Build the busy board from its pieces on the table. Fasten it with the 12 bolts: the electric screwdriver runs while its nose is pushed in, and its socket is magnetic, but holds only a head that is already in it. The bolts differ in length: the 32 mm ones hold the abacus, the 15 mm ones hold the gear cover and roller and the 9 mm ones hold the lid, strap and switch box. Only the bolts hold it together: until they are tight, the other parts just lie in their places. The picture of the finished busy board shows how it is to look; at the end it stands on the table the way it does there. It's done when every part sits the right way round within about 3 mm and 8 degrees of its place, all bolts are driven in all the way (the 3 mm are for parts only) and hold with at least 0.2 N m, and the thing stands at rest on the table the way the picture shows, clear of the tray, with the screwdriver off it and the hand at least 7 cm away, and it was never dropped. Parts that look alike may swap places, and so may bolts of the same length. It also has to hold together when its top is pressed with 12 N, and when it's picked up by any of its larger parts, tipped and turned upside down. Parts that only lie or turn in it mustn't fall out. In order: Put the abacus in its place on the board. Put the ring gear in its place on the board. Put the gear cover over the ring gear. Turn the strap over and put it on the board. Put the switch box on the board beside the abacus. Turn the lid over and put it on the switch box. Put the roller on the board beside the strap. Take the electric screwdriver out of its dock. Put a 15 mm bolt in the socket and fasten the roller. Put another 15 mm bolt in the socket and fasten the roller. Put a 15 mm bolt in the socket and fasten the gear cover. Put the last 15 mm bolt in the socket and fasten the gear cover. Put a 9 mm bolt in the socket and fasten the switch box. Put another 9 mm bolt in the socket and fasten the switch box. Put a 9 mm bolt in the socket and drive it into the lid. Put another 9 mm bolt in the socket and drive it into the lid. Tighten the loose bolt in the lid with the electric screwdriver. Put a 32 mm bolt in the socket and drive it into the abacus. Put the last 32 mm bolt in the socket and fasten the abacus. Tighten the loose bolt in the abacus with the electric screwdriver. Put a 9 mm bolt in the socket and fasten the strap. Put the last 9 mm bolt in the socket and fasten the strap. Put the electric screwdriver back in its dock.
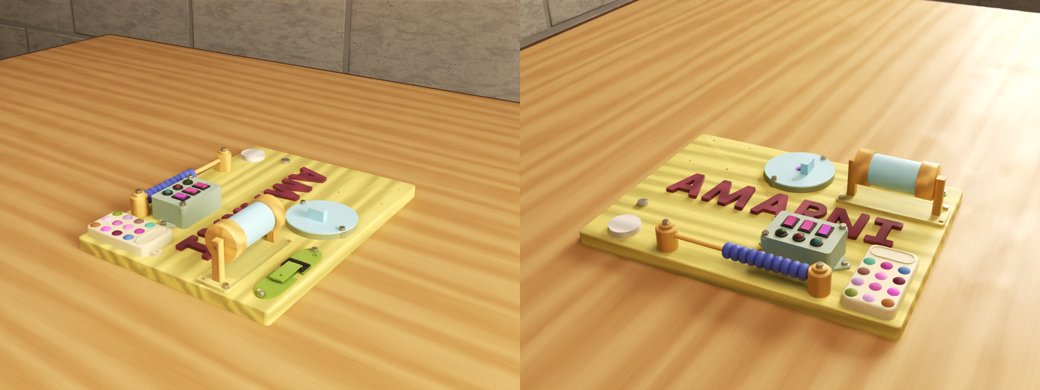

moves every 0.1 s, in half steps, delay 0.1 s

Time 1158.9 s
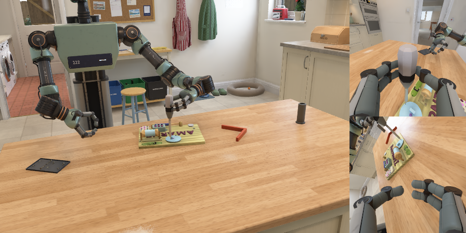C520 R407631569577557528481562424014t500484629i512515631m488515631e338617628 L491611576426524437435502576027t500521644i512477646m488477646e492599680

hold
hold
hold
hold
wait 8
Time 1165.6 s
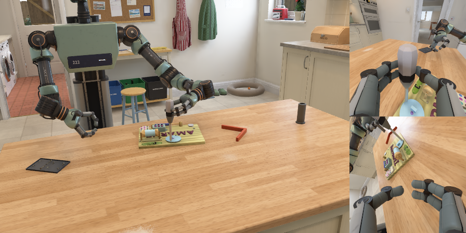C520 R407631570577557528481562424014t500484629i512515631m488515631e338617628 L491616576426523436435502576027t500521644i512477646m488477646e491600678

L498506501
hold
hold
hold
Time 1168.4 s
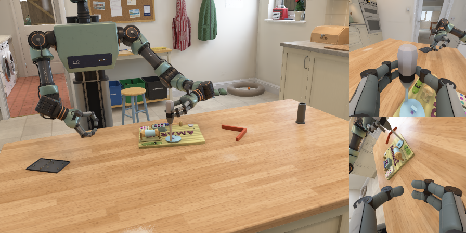C520 R407631570577557528481562424014t500484629i512515631m488515631e338617628 L491617575426523436435502576027t500521644i512477646m488477646e490600678

hold
L497508503
hold
hold
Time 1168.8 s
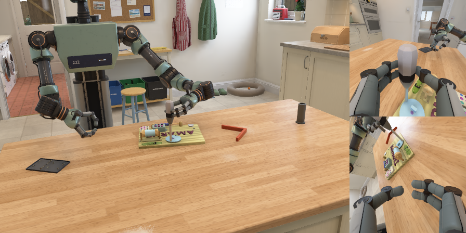C520 R407631570577557528481562424014t500484629i512515631m488515631e338617628 L491617576426523436435502576027t500521644i512477646m488477646e490601678

L499506502
hold
hold
hold
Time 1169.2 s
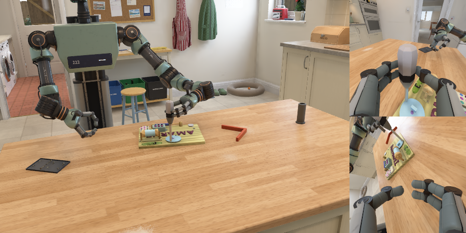C520 R407631570577557528481562424014t500484629i512515631m488515631e338617628 L491617576426523436435502576027t500521644i512477646m488477646e490601678

L498508501
hold
hold
hold
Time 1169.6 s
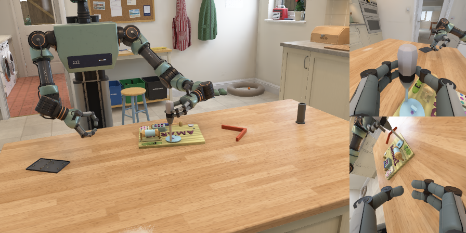C520 R407631570577557528481562424014t500484629i512515631m488515631e338617628 L491618576426523436435502576027t500521644i512477646m488477646e490601678

hold
hold
hold
hold
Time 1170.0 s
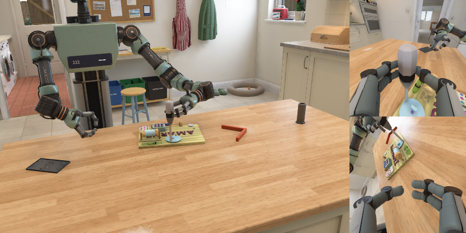C520 R407631570577557528481562424014t500484629i512515631m488515631e338617628 L491618576426523436435502576027t500521644i512477646m488477646e490601678

hold
L499508502
hold
hold
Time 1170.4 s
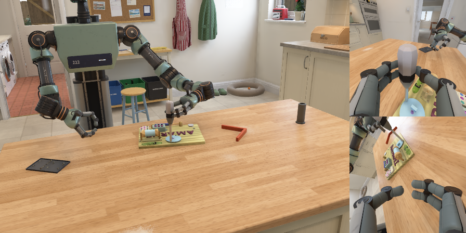C520 R407631570577557528481562424014t500484629i512515631m488515631e338617628 L491618576426523436435502576027t500521644i512477646m488478646e490601677

hold
hold
L497508503
hold
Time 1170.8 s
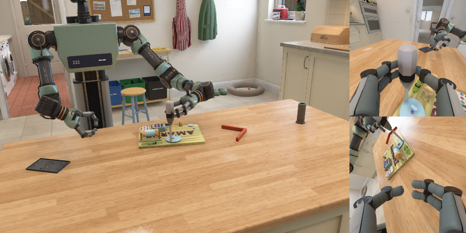C520 R407631570577557528481562424014t500484629i512515631m488515631e338617628 L491618576426523436435502576027t500521644i512477646m488478646e490601677

hold
hold
hold
Lt500467483i500524491m500522492
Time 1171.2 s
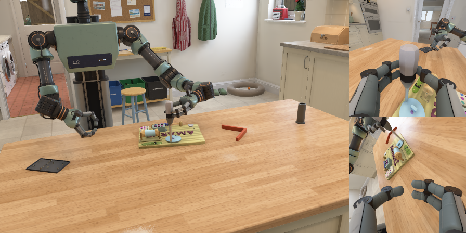C520 R407631570577557528481562424014t500484629i512515631m488515631e338617628 L491618576427523436435502576027t500523645i512479645m488479645e490601678

Lm500523491
Lm500524490
L498506501m500525490
Lt500469484i500526490
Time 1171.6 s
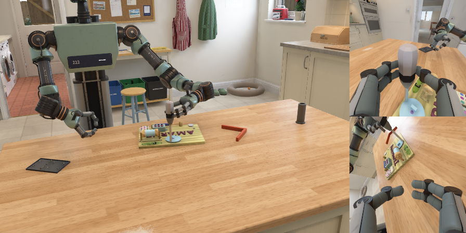C520 R407631570577557528481562424014t500484629i512515631m488515631e338617628 L491618576426523436435502576027t500522644i512477646m488478646e490601678

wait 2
L498504501502498501500
L498500501502494501500
L499496504501490498500
L497496505501490498500
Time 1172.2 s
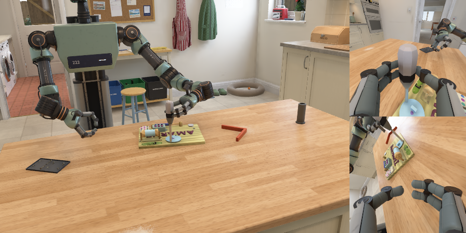C520 R407631569577557528481562424014t500484629i512515631m488515631e338617628 L491617575428523434433502574027t500522644i512477646m488478646e490601679

L497496503500490500500
L497496503500492500500
L497496503500496500500
L498496501500502500500
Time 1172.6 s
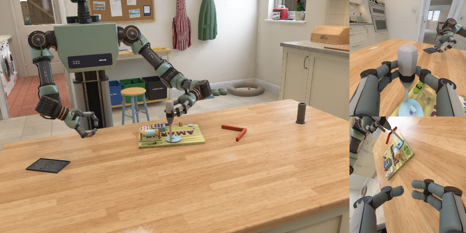C520 R407631569577557528481562424014t500484629i512515631m488515631e338617628 L491617576433524430428502570027t500522644i512477646m488478646e490602684

L498494499500506500500
L498494499500508500500
hold
L497494503498498499500
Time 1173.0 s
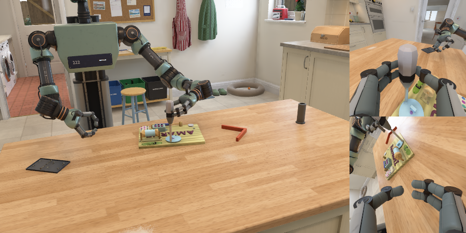C520 R407631569577557528481562424014t500484629i512515631m488515631e338617628 L491617576430524433431501572027t500522644i512477646m488478646e490601682

L495492503498494499500
L495492503500492500500
hold
L499496502500502500500
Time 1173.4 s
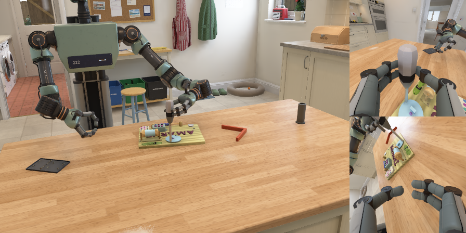C520 R407631570577557528481562424014t500484629i512515631m488515631e338617628 L491616576433524430428501570027t500522644i512477646m488477646e491602684

L500496500500506500500
L498496499500508500500
L497496503
L497494503498498499500
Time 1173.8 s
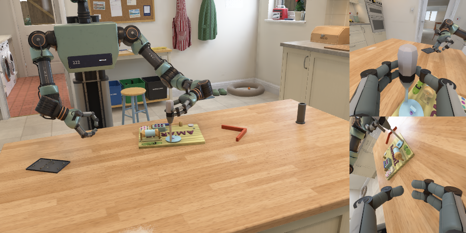C520 R407632569577557528481563424014t500484629i512515631m488515631e338617628 L491616575430523433431501572027t500522644i512477646m488477646e491601682

L497494503500494500500
L497492503500492500500
L497492503
L498492501500502500500
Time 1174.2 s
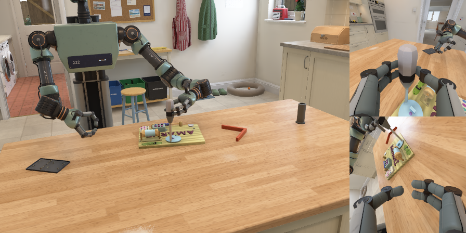C520 R407631570577557528481562424014t500484629i512515631m488515631e338617628 L491616576433523430428501570027t500522644i512477646m488477646e491602684

hold
hold
hold
hold
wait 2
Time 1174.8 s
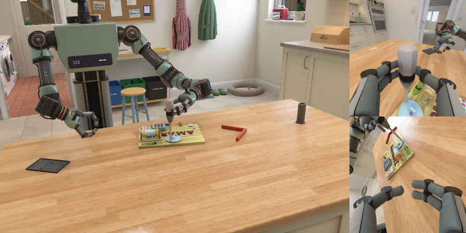C520 R407631569577557528481562424014t500484629i512515631m488515631e338617628 L491615576432523431429501571027t500522644i512477646m488477646e491601684

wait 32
L498490501
L498474501
L498452501499502498500
L497428503
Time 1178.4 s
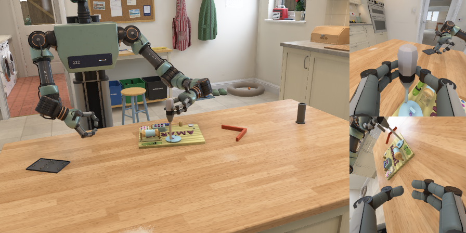C520 R407632569577557528481562424014t500484629i512515631m488515631e338617628 L491613576432523431429501571027t500522644i512477646m488477646e491601684

L501418513500504500500
L509428536500514500500
L518452557500526500500
L523490568501532498500
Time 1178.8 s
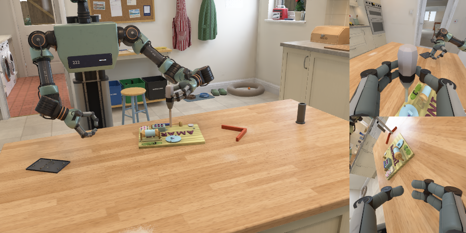C520 R407631569577557528481563424014t500484629i512515631m488515631e338617628 L492598579428524435433502574027t500522644i512477646m488478646e497595686

L522524564499530498500
L512554540498518499500
L501566519500508500500
L496558507
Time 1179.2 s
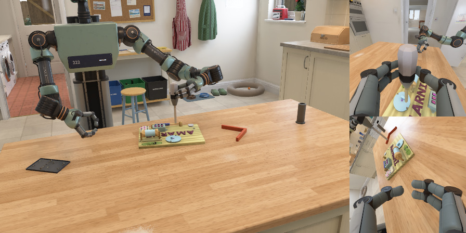C520 R407631570577557528481562424014t500484629i512515631m488515631e338617628 L497602592417525449449503586027t500521644i512477646m488478646e499592685

L495538503
L498516501
hold
hold
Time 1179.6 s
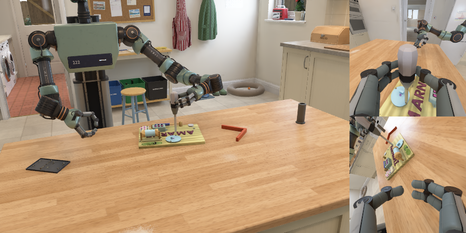C520 R407631569577557528481562424014t500484629i512515631m488515631e337617628 L497612592417525451449502586027t500521644i512477646m488478646e497595683

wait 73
Lt500470485
hold
Li500526489
hold
hold
hold
hold
hold
hold
hold
hold
hold
hold
hold
hold
hold
hold
hold
hold
hold
hold
hold
hold
L496496501
L494500500
L494502500
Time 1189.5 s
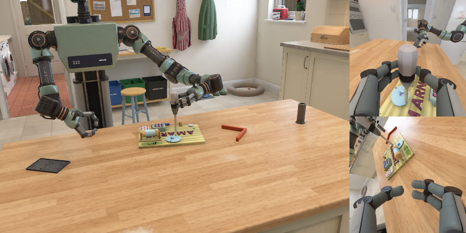C520 R407631569577557528481562424014t500484629i512515631m488515631e337617628 L497612592417525451450502586027t500522644i512477646m488478646e497595683

L494504500
L496506501
L498506501
L498506501
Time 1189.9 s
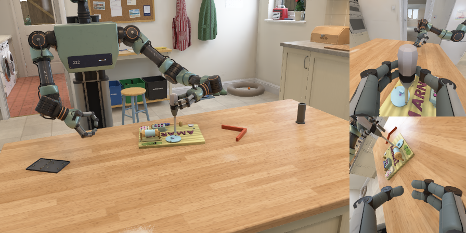C520 R407631569577557528481562424014t500484629i512515631m488515631e337617628 L496614592417525451450502586027t500522644i512477646m488478646e496596683

L498504501
L498502501
L498500501
L497500503
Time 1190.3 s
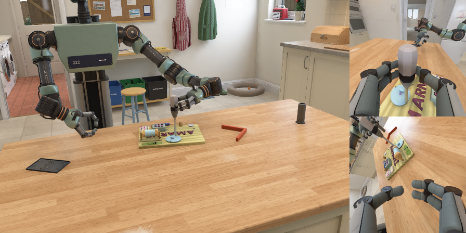C520 R407631569577557528481562424014t500484629i512515631m488515631e338617628 L496616592417525451449502586027t500522644i512477646m488478646e496596682

L497500503
hold
L498496501
hold
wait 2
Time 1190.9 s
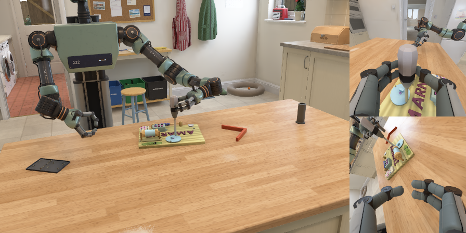C520 R407631569577557528481562424014t500484629i512515631m488515631e338617628 L496616592417525451450502586027t500522644i512477646m488478646e496596682

hold
hold
hold
hold
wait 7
